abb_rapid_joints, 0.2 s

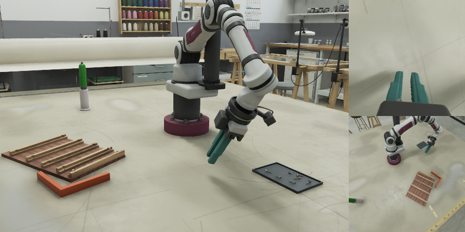R joints -79 59 69 -43 95 76, 135 388 58, 17 -48 -86, -35 -85 40, 12. Camera 574 1058 379, -43 -87 -26, -90 44 0
MoveAbsJ [-79.3,59.4,68.8,-43.3,94.8,75.8], vmax, fine, tool0;
g_MoveTo 12.0;

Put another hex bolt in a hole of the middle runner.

MoveAbsJ [-83.0,62.9,60.4,-41.9,99.9,92.9], vmax, fine, tool0;
